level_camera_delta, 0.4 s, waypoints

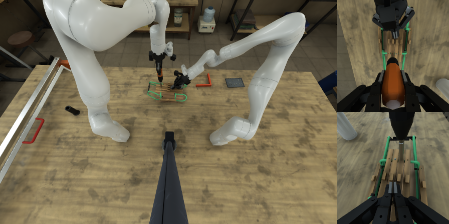R 40 702 523, -70 69 -15, -9 12 99, 1. L -55 545 536, -3 100 0, -3 -1 -100, 33. Camera 803, 0 91 41, 100 0 0

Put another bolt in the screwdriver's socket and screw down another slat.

R501504500500501500505 L500504500500500500489
